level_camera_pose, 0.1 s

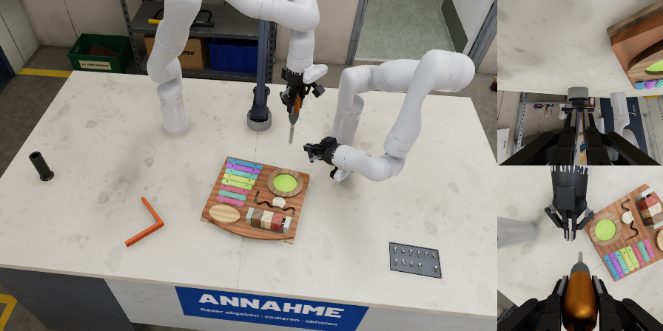R 150 826 984, 0 100 0, -73 0 -69, 34. L 217 1002 958, -55 46 70, -79 -2 -61, 8. Camera 1103, 0 75 66, 100 0 0
R537707496500600500427500431034 L554750489445546570421498439008

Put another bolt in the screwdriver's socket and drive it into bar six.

R529707488500600500427500431000 L562751480452556567417494445009
